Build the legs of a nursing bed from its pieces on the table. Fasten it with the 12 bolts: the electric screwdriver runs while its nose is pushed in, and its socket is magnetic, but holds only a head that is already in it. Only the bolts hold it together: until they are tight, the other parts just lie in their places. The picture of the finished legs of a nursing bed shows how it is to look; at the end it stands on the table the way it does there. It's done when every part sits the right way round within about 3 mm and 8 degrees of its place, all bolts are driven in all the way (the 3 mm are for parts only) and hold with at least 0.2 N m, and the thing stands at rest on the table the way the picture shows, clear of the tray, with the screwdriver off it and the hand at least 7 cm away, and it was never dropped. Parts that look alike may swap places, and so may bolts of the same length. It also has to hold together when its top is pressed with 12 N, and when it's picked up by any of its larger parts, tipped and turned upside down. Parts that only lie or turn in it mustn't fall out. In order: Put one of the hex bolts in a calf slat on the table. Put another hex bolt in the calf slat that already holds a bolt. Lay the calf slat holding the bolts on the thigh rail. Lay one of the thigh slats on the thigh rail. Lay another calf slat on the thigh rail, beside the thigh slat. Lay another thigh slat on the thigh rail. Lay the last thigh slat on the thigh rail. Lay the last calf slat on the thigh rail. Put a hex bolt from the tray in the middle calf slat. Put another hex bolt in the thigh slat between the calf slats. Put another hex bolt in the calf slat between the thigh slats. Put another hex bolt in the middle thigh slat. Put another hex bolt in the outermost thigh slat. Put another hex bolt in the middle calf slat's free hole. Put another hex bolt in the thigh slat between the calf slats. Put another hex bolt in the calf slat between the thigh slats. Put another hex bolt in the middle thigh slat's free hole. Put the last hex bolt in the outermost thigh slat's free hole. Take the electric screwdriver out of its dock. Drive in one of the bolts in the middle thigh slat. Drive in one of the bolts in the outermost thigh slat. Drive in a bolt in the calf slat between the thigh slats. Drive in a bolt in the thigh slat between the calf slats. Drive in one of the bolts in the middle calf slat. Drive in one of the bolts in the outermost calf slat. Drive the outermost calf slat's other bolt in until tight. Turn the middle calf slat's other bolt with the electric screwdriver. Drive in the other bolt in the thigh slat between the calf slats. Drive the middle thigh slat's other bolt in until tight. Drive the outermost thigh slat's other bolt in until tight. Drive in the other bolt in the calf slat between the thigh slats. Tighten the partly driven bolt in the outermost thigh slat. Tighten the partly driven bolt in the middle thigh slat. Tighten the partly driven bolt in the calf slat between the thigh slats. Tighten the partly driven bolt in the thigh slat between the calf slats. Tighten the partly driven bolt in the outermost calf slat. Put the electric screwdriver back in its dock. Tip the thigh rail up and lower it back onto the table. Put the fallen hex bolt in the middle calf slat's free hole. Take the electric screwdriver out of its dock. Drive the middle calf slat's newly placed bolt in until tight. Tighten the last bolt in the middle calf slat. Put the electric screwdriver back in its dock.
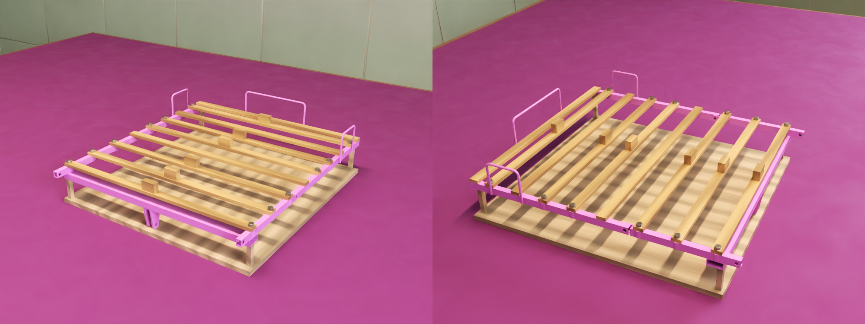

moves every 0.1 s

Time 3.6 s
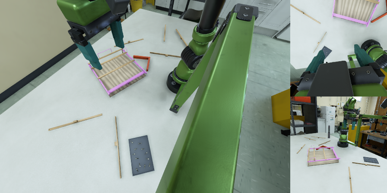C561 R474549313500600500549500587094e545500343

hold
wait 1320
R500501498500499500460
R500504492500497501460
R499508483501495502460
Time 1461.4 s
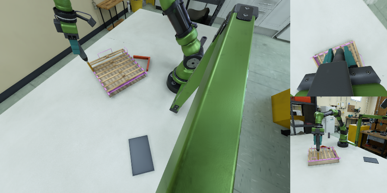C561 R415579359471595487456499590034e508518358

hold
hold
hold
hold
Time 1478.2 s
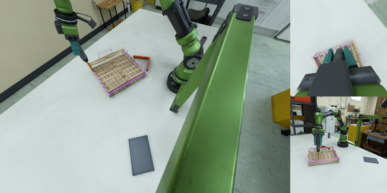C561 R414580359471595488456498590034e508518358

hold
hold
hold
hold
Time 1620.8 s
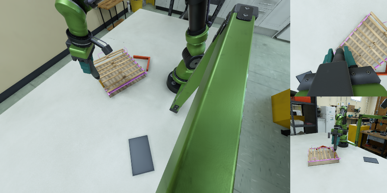C561 R437581331469595501502500600034e528505345

hold
hold
hold
hold
hold
R500500500
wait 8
R501501500
hold
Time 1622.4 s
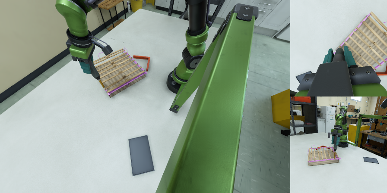C561 R437581331469595501502500600034e528505345

R500501499
hold
hold
hold
R500502500
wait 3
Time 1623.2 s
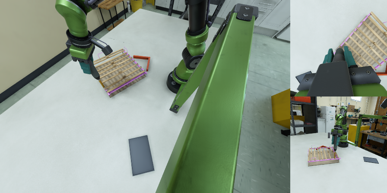C561 R437581331469595501502500600034e528505345

hold
R500502501
hold
hold
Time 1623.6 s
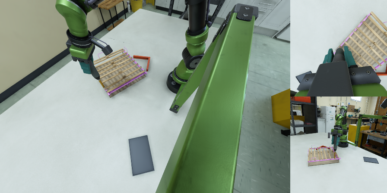C561 R437581331469595500502500600034e528505345

hold
hold
R500502500
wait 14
R500503500
hold
hold
hold
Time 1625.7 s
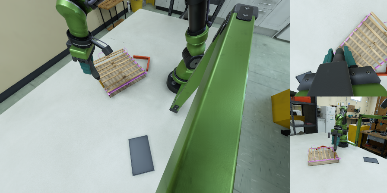C561 R437581331469595501502500600034e528505345

hold
hold
hold
hold
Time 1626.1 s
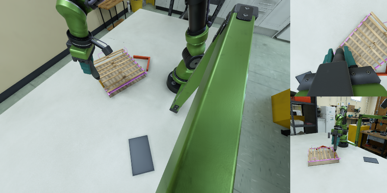C561 R437581331469595501502500600034e528505345

R501502500
hold
hold
hold
hold
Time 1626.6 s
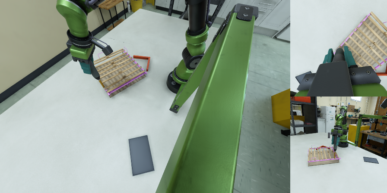C561 R437581331469595501502500600034e528505345

hold
hold
hold
hold
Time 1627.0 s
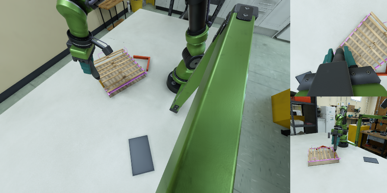C561 R437581331469595501502500600034e528505345

R500500500
R501497500
R501495499
R500494499
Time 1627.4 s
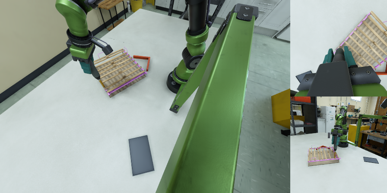C561 R438581331469595501502500600034e529505345

R499493500500500500500
R500494500
R500496500
R499497500
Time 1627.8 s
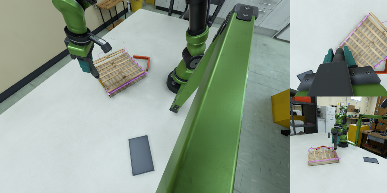C561 R437579331470595501502500600034e529505345

hold
R500500500
R500500500
hold
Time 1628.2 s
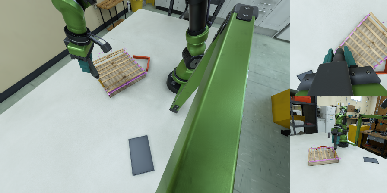C561 R437579331469595501502500600034e529505345

hold
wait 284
R500497500
R500494500
R501493500
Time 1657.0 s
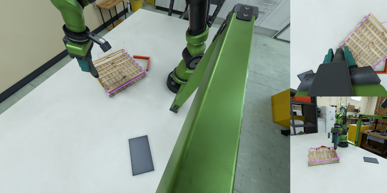C561 R437578331469595501502500600034e529505345

R502493500
R507495499
R513498498
R516500497
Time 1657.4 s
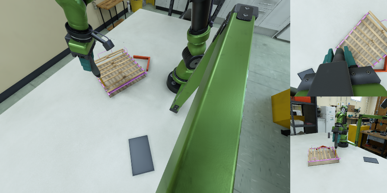C561 R441576331469595501502500600034e532504345

R516500497
R512502497
R507504498
R503506499
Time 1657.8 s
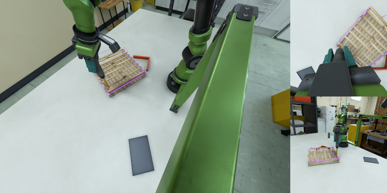C561 R445578330469595501502500600034e536502345

R501508500
R500509501
R499508501
R499505501
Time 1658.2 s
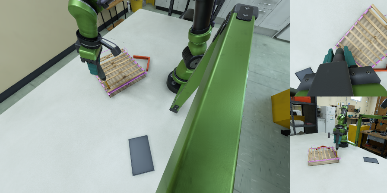C561 R445581330469595501502500600034e535503345

R499502501
hold
R499499502
R499499502
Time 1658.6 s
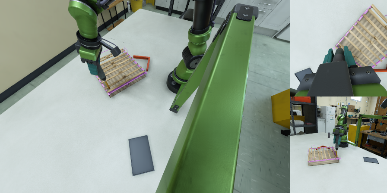C561 R445582330470595500502500600034e535503345

R498499502
R498499502
R499499502
R499499502
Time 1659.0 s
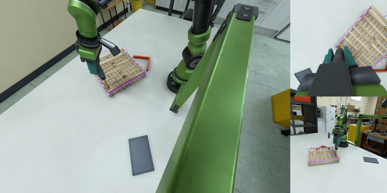C561 R444582331469595501502500600034e534503345

R499499502
R499499502
R498499502
R498499502
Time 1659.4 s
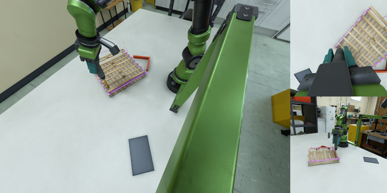C561 R443582332469595501502500600034e534503345

R499499502
R499499501
hold
hold
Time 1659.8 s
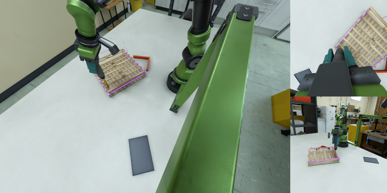C561 R443582332469595500502500600034e533503345

hold
hold
hold
hold
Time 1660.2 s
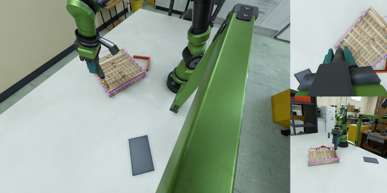C561 R443582332469595501502500600034e533503345

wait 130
R501497500
R501494499
R498489499
R494484500
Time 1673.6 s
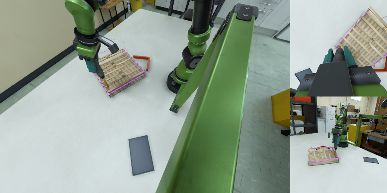C561 R443580332469595501502500600034e534503345

R490486503
R487491505
R490497505
R494500503
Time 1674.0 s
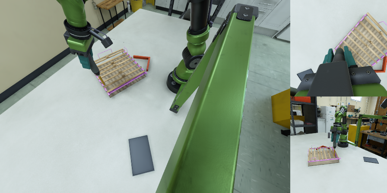C561 R438576334470595501502500600034e531504346

R498502501
hold
hold
hold
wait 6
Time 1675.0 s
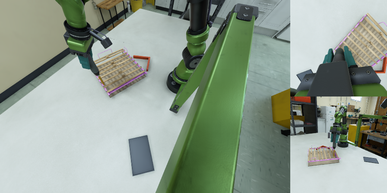C561 R438576334469595500502500600034e530504346

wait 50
R499499498
R498500497
R498501495
R498502495
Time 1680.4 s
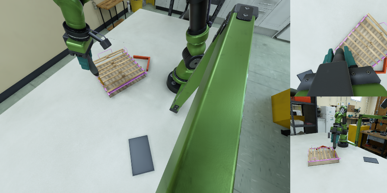C561 R437577333470595501502500600034e529505345

R499502496
hold
R500501499
R500501500
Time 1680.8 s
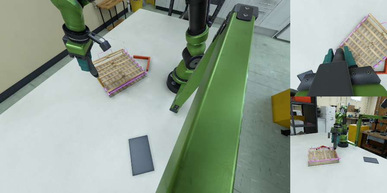C561 R437578332469595501502500600034e529505345

R500502500
hold
R501501500
hold
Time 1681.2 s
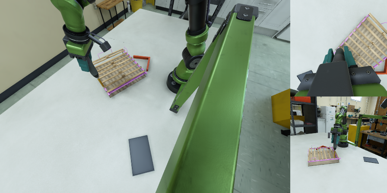C561 R437578332469595501502500600034e529505345

R501501499
R501501498
R501501498
R501501499
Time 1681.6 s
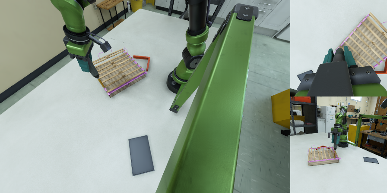C561 R437578331470595501502500600034e529505345

hold
hold
R500502501
hold
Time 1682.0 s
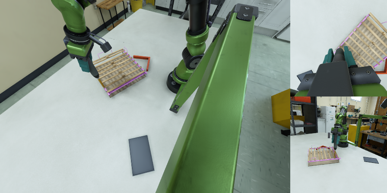C561 R437578331469595501502500600034e529505345

hold
hold
hold
hold
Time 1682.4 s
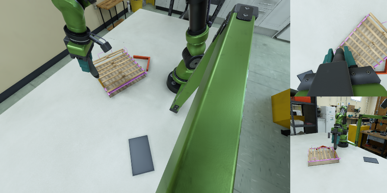C561 R437578331469595500502500600034e529505345

hold
hold
hold
hold
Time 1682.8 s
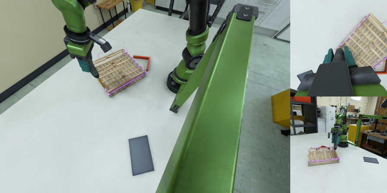C561 R437578331469595500502500600034e529505345

hold
hold
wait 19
R500501500
R500499500500498500500
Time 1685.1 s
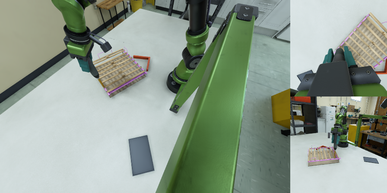C561 R437578331469595500502500600034e529505345

R499497499500494500500
R498496497500486500500
R497494495500480500500
R497495495500479500500
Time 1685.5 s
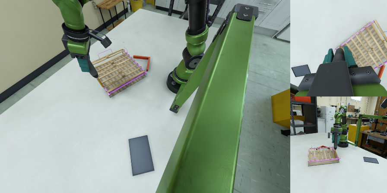C561 R437577330470595494480500598034e528505346

R498497496500483500500
R499498498500490500500
hold
hold
